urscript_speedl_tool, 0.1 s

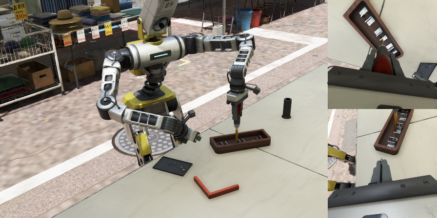R 98 834 1413, 57 63 53, 68 0 -73, 2. L 284 771 1485, 1 100 -1, -63 0 -77, 34. Base. Camera 930, -3 43 90, 100 6 0

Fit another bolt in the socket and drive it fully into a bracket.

speedl(in_tool([0.000, 0.000, 0.000, 0.00, 0.00, 0.00]), a=5) # right
rq_move(244) # right
speedl(in_tool([-0.026, -0.022, -0.026, -0.10, 0.24, 0.00]), a=5) # left
rq_move(198) # left
set_base([0.000, 0.000, 0.00])
